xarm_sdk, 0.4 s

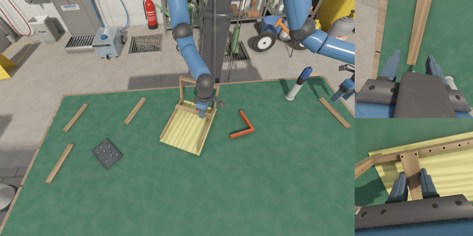R 463 17 60, 0 0 -100, 99 -16 0, 29. L 244 690 83, -1 0 -100, 45 -89 0, 56. Base. Camera 1017 67 802, -55 -19 -81, -24 97 -6
right.set_servo_cartesian([463.5, 17.0, 59.8, -179.8, 0.0, 81.0])
right.set_gripper_position(263)
left.set_servo_cartesian([243.6, 689.5, 82.6, -179.9, 0.3, 26.8])
left.set_gripper_position(507)
base.move(0.0, 0.0, 0.0)

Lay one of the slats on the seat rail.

right.set_servo_cartesian([462.5, 16.2, 54.3, -179.8, -0.5, 79.7])
right.set_gripper_position(1)
left.set_servo_cartesian([243.5, 689.5, 82.6, -179.9, 0.3, 26.9])
base.move(0.1, -0.1, 0.0)
